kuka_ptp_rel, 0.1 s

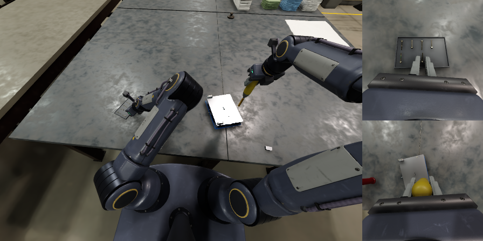R joints -13 13 -13 94 -15 50 -5, 521 -258 263, 38 7 -92, 16 -99 -1, 34. L joints -40 76 -67 112 20 0 54, 491 365 19, 33 63 -71, 88 -47 -1, 13. Torso joints 454. Base. Camera 40 6 691, 51 6 -86, 11 -99 0

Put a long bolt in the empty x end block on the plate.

R: GRIP(0.4)
L: PTP_REL {A1 -0.03, A2 -0.01, A3 0.00, A4 0.07, A5 0.01, A6 -0.04, A7 0.00}
L: GRIP(0.0)
